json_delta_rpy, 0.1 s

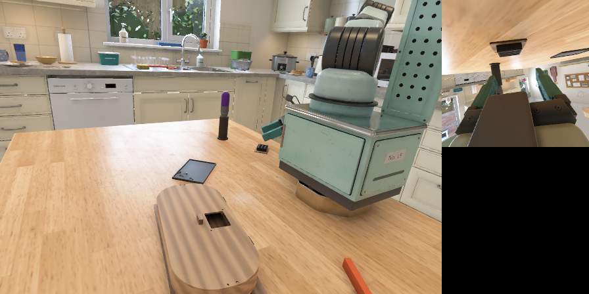R -43 -360 73, 70 -51 -51, 59 81 -1, 84. Camera 606 414 370, -47 -81 -35, -87 48 7

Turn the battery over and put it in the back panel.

{"arm": {"position": {"x": -0.3, "y": -0.3, "z": -6.7}, "rotation": {"roll": 0.2, "pitch": -0.1, "yaw": -2.3}}}
